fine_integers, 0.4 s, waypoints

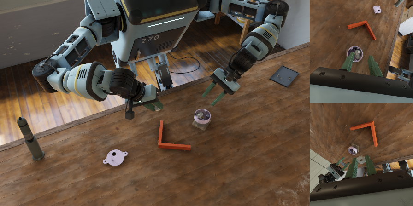R 489 -205 958, 1 59 -81, -54 -68 -50, 24. L 492 38 896, -2 -64 -76, -93 -27 25, 41. Base. Camera 1139 -537 1727, -62 31 -72, 44 90 1
48886,-20520,95767,-24251,7186,2254,2426,49210,3815,89595,20700,-14167,4981,4107,0,0,0

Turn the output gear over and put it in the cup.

49196,-13448,94677,-21046,5690,2868,0,49613,5355,91147,17972,-11530,6700,4507,0,-21,0
